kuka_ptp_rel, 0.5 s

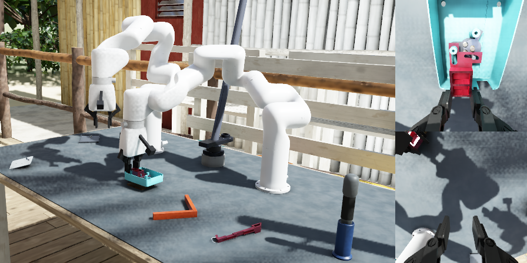R joints 24 -29 -12 150 -7 59 -33, 371 -270 190, 0 0 -100, 77 -64 0, 41. L joints 115 60 -77 114 69 67 101, 384 -75 57, 0 -4 -100, 100 4 0, 31. Camera 1287 1016 518, -74 -64 -22, -66 75 4

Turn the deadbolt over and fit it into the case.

L: GRIP(0.4)
